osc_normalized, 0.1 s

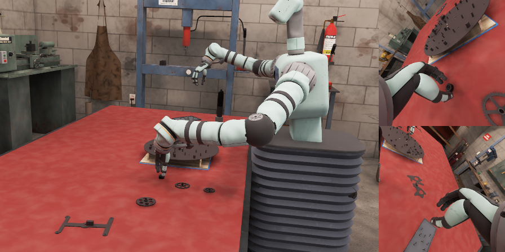R 489 -526 232, 0 0 -100, 72 70 0, 27, tips 13 20 105, 20 59 106, 5 59 105. L 500 316 26, 0 0 -100, -48 88 0, 30, tips 13 -19 105, 20 -60 106, 6 -61 106. Base. Camera 241 1485 501, 14 -96 -25, -99 -16 5

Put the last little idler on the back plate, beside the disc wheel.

[0.000, 0.000, 0.000, 0.000, 0.000, 0.000, 0.32, 0.000, 0.000, 0.000, 0.000, 0.000, 0.000, 0.000, 0.000, 0.000, 0.003, -0.001, -0.025, 0.007, 0.001, -0.001, 0.26, 0.000, 0.000, 0.000, 0.000, 0.000, 0.000, 0.000, 0.000, 0.000, 0.000, 0.000, 0.000]
